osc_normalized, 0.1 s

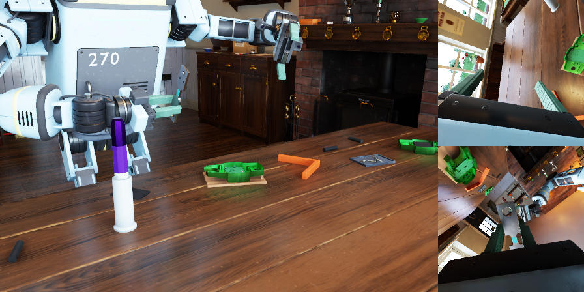R 450 -10 226, 0 100 0, -86 0 50, 32. L 518 315 331, 70 -58 -41, -45 9 -89, 110. Base. Camera 1335 -495 405, -78 56 -28, 58 82 0

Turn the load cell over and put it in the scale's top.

[0.000, 0.000, 0.000, 0.000, 0.000, 0.000, 0.99, 0.076, -0.096, 0.004, -0.099, -0.077, 0.002, -1.00, 0.000, 0.000, 0.000]
